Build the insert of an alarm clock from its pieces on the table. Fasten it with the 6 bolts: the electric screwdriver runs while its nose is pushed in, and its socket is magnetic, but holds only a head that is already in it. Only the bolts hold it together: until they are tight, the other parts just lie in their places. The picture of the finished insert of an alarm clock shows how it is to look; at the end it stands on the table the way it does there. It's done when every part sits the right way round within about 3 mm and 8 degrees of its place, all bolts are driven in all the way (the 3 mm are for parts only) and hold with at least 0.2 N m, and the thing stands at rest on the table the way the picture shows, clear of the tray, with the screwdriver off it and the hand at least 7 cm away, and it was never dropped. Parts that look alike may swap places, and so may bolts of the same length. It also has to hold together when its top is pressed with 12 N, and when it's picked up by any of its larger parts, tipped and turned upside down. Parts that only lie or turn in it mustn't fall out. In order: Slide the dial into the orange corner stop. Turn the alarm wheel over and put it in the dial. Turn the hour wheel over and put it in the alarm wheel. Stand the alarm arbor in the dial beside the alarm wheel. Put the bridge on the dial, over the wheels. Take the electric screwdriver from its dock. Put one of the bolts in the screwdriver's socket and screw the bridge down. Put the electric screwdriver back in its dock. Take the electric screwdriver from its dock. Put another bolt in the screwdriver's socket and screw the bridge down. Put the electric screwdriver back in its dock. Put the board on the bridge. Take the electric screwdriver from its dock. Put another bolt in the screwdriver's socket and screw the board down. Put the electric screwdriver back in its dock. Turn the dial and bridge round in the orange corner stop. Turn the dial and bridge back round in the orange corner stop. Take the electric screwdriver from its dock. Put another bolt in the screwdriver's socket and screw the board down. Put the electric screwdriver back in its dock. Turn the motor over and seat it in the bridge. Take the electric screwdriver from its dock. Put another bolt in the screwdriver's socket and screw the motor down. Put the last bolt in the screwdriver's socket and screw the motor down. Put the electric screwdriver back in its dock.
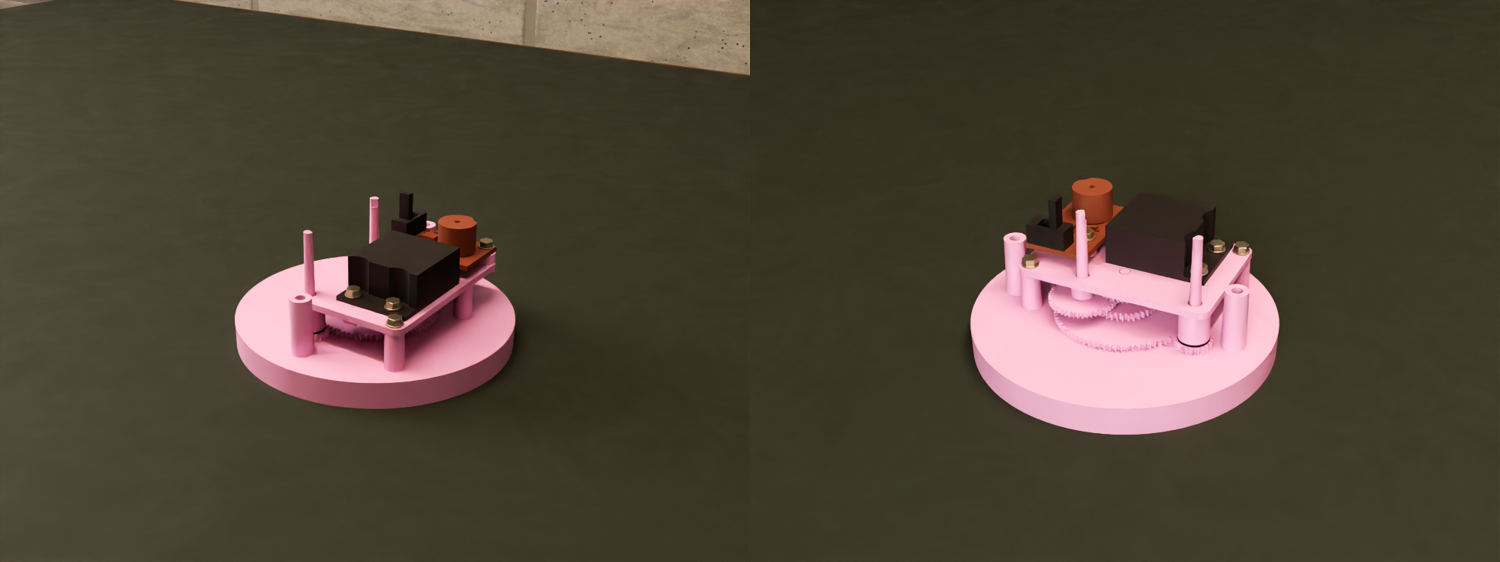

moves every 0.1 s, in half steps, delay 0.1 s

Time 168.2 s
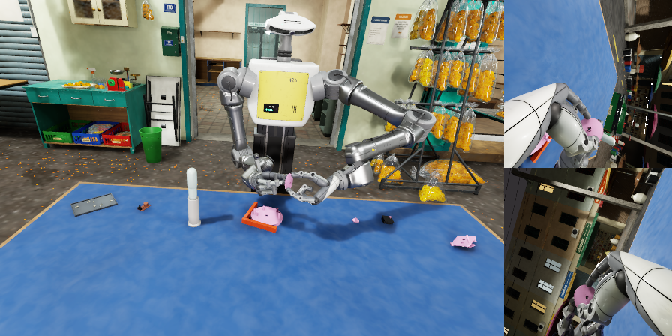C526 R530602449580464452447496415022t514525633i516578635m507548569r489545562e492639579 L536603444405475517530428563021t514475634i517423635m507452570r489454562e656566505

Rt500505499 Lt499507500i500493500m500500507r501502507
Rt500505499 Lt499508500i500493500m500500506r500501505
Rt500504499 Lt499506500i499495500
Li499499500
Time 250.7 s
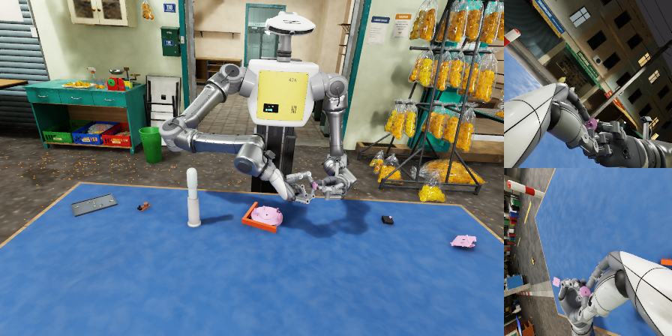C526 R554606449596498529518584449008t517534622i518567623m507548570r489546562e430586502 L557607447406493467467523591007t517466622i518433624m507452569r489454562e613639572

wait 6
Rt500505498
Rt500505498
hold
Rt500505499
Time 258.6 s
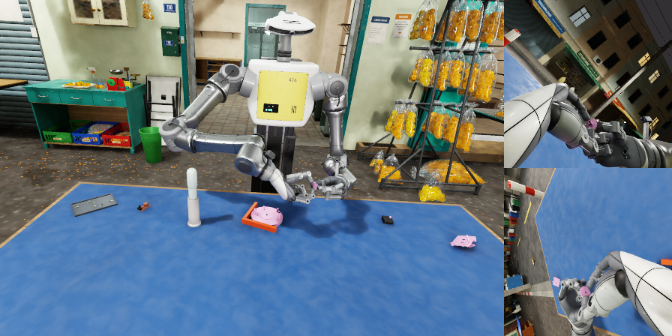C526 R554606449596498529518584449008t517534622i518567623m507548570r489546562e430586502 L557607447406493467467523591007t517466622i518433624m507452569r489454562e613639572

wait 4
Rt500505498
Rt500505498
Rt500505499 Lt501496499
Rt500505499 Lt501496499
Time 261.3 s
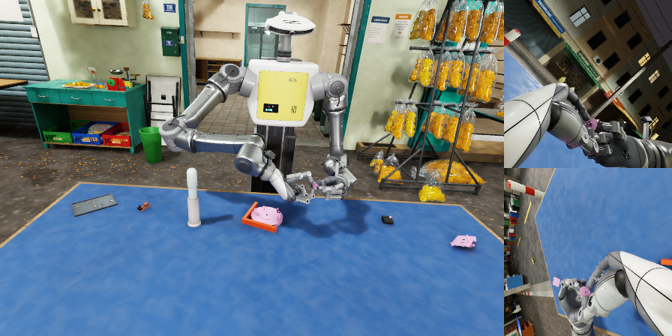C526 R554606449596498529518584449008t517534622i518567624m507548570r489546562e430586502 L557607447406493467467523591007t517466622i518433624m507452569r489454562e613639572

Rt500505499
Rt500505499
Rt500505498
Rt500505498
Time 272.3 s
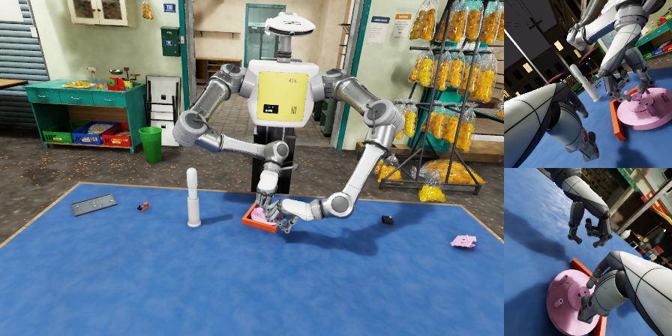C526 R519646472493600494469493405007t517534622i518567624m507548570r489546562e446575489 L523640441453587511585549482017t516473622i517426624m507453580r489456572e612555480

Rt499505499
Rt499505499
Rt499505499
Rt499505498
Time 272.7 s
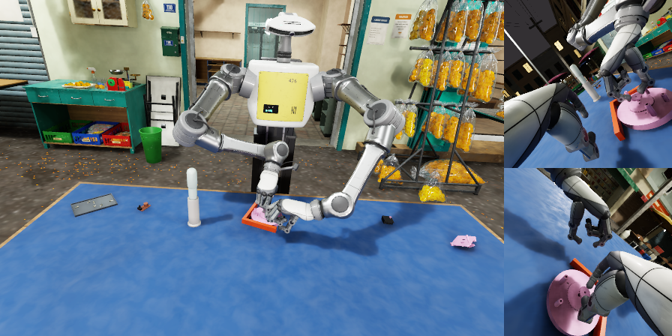C526 R519646472493600494469493405007t517534622i518567624m507548570r489546562e446575489 L523640441453587511585549482017t516473622i517426624m507453580r489456572e612555480

Rt499505498
Rt499505498
Rt499505498
Rt499505498
Rt499505499
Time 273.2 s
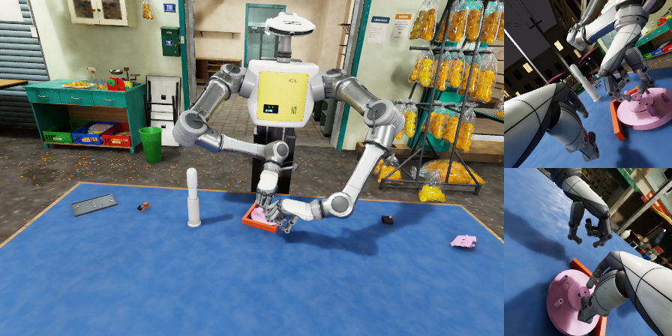C526 R519646472493600494469493405007t517534622i518567624m507548570r489546562e446575489 L523640441453587511585549482017t516473622i517426624m507453580r489456572e612555480

Rt499505499
Rt499505499
Rt499505498
Rt499505498
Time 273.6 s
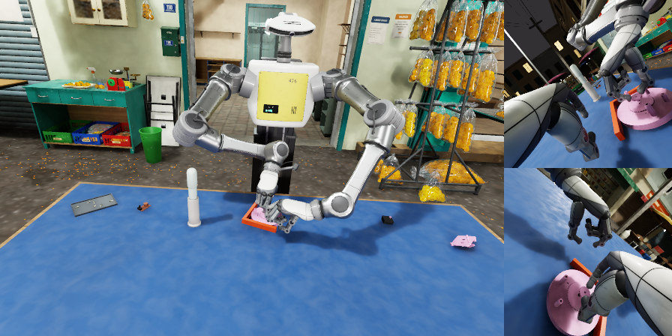C526 R519646472493600494469493405007t517534623i518567624m507548570r489546562e446575489 L523640441453587511585549482017t516473622i517426624m507453580r489456572e612555480

Rt499505498
Rt499505498
Rt499504498
Rt499505498
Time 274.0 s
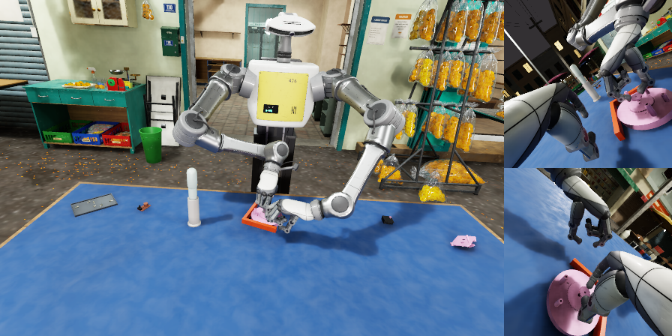C526 R519646472493600494469493405007t517534622i518567624m507548570r489546562e446575489 L523640441453587511585549482017t516473622i517426624m507453580r489456572e612555480

Rt499505499
Rt499505499
Rt499505499
Rt499505498
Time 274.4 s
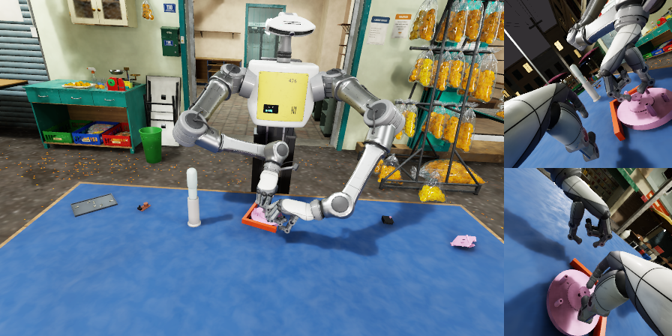C526 R519646472493600494469493405007t517534622i518567624m507548570r489546562e446575489 L523640441453587511585549482017t516473622i517426624m507453580r489456572e612555480

Rt499505498
Rt499505498
Rt499505499
Rt499504499
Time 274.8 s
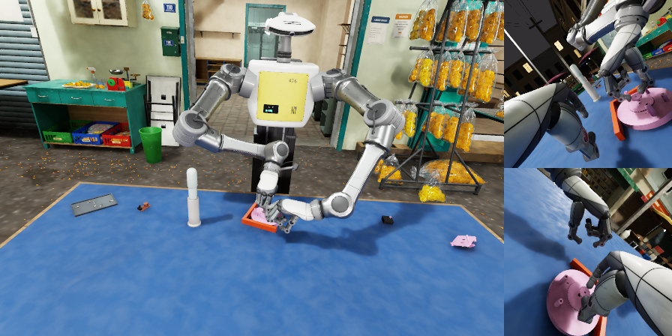C526 R519646472493600494469493405007t517534622i518567624m507548570r489546562e446575489 L523640441453587511585549482017t516473622i517426624m507453580r489456572e612555480

Rt499505499
Rt499505498
Rt499505498
Rt499505498
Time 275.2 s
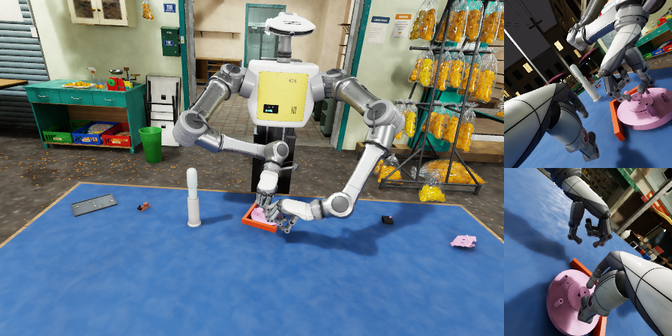C526 R519646472493600494469493405007t517534622i518567624m507548570r489546562e446575489 L523640441453587511585549482017t516473622i517426624m507453580r489456572e612555480

R500500503500500497500t499505498
R502500501501500491500t499505499
R500502500502498490500t499505499
R500500500500498493500t499505499
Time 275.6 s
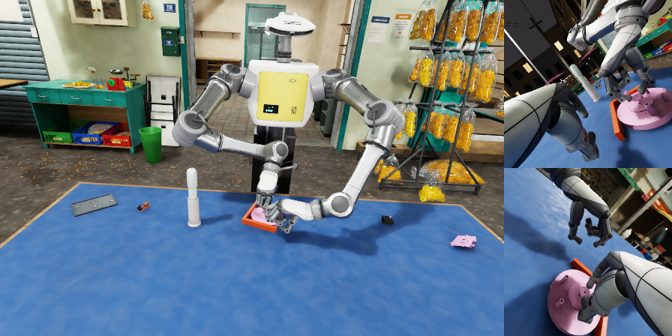C526 R519647472496600495469494405007t517534622i518567624m507548570r489546562e445575490 L523640441453587511585549482017t516473622i517426624m507453580r489456572e612555480

Rt499505498
Rt499505498
Rt499505498
Rt499505498
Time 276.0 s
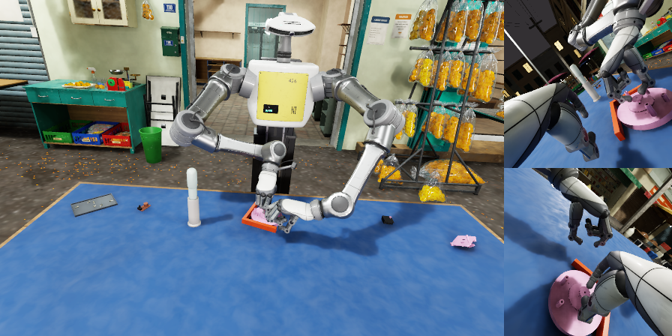C526 R519647472499600495470495405007t517534622i518567624m507548570r489546562e443575490 L523640441453587511585549482017t516473622i517426624m507453580r489456572e612555480

Rt499504498
Rt499505498
Rt499505499
Rt499505499
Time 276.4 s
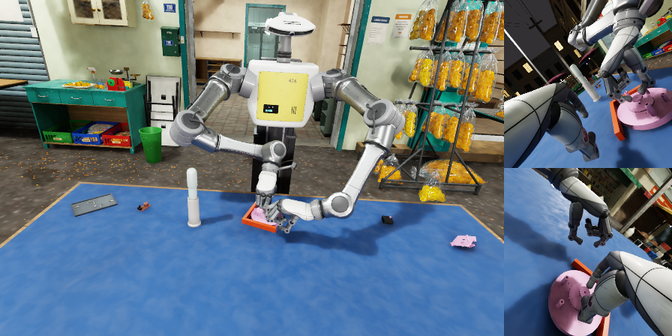C526 R519647472499600495470495405007t517534622i518567624m507548570r489546562e443575490 L523640441453587511585549482017t516473622i517426624m507453580r489456572e612555480

Rt499505499
Rt499505498
Rt499505498
Rt499505498
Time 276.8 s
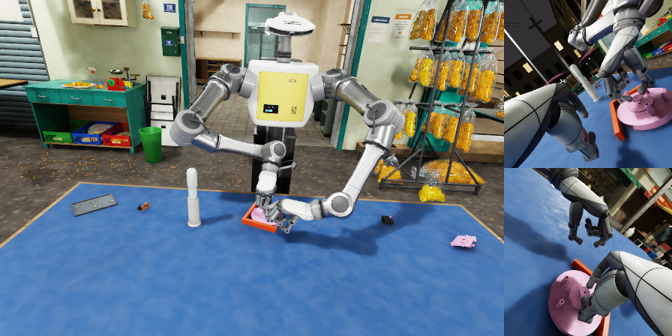C526 R519647472499600495470495405007t517534622i518567624m507548570r489546562e443575490 L523640441453587511585549482017t516473622i517426624m507453580r489456572e612555480

Rt499505499
Rt499505499
Rt499505499
Rt499505498
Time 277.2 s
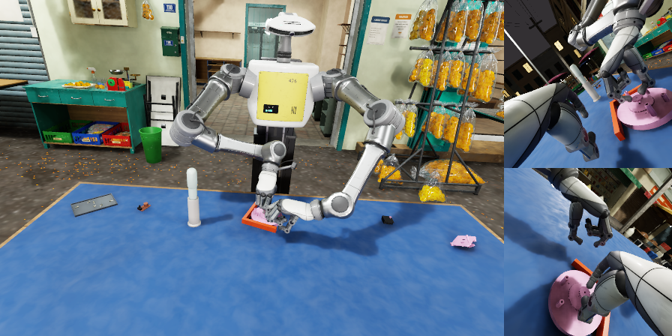C526 R519647472499600495470495405007t517534623i518567624m507548570r489546562e443575490 L523640441453587511585549482017t516473622i517426624m507453580r489456572e612555480

Rt499505498
Rt499505498
Rt499504498
Rt499504498
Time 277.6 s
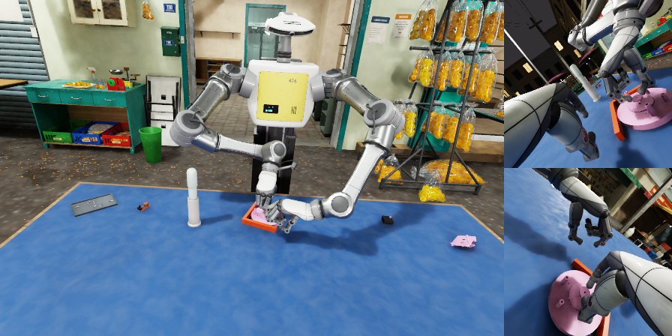C526 R519647472499600495470495405007t517534622i518567624m507548570r489546562e443575490 L523640441453587511585549482017t516473622i517426624m507453580r489456572e612555480

Rt499505498
Rt499505499
Rt499505499
Rt499505499
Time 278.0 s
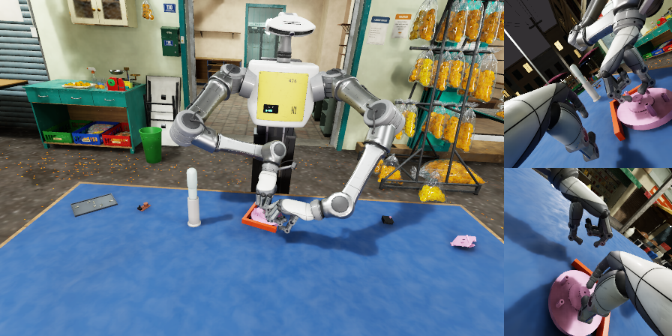C526 R519647472499600495470495405007t517534622i518567624m507548570r489546562e443575490 L523640441453587511585549482017t516473622i517426624m507453580r489456572e612555480

Rt499505498
Rt499505498
Rt499505498
Rt498505499
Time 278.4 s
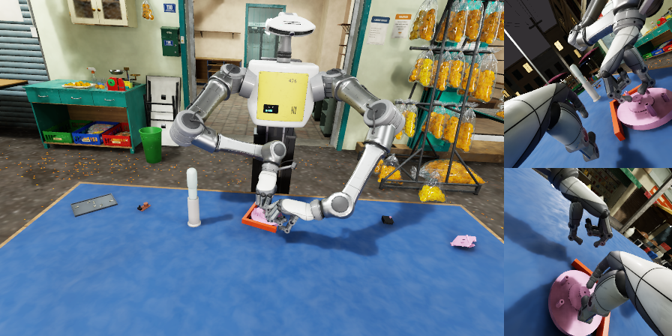C526 R519647472499600495470495405007t517534622i518567624m507548570r489546562e443575490 L523640441453587511585549482017t516473622i517426624m507453580r489456572e612555480

Rt498504499
Rt498505499
Rt499505498i501494498
Rt499505498
